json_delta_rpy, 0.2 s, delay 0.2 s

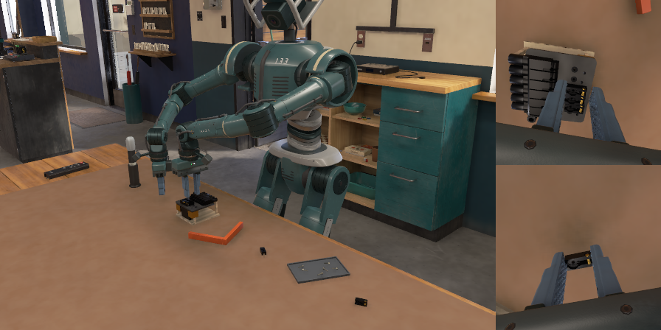R 398 -305 38, 0 0 -100, -55 -84 0, 28. L 416 -64 107, 0 0 -100, 100 -7 0, 27. Base. Camera 1211 1233 722, -59 -74 -33, -77 63 -3

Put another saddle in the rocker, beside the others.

{"right": {"position": {"x": 1.4, "y": 14.5, "z": 10.3}, "rotation": {"roll": 0.0, "pitch": -0.1, "yaw": 8.2}, "grip": 0.00}, "left": {"position": {"x": -5.2, "y": 45.4, "z": 2.8}, "rotation": {"roll": 0.2, "pitch": 0.2, "yaw": -3.4}}}
